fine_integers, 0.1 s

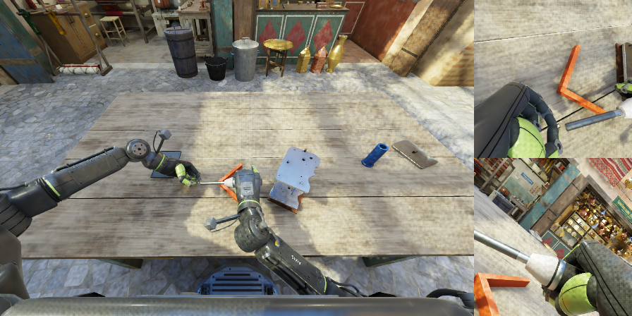R 420 -15 90, 64 -3 -77, 77 8 63, 0, tips 15 41 123, 21 47 124, 4 45 121, -12 47 122, -27 89 109. L 408 138 70, -60 -66 -45, -75 26 60, 0, tips 17 -39 106, 19 -52 108, 7 -45 63, -10 -43 56, -22 -42 51. Base. Head 0 50. Camera 99 2 588, 64 0 -77, 0 -100 0
41954,-1528,8968,17426,18672,5962,0,1473,4112,12268,2096,4735,12440,402,4479,12145,-1197,4717,12185,-2744,8911,10924,40779,13816,6990,14516,-14365,557,0,1729,-3922,10593,1912,-5167,10772,691,-4462,6264,-979,-4271,5626,-2199,-4205,5117,0,0,0,8,8719

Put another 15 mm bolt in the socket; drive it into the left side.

41920,-1538,9045,17453,18692,5952,0,2346,6592,11155,1804,2226,10958,429,4336,12060,-1203,4735,12194,-2720,8923,10948,40463,13998,7174,14618,-14297,568,49,1797,-4258,10416,1947,-4715,10457,687,-4466,6258,-992,-4307,5655,-2172,-4212,5129,-3,6,2,12,8719
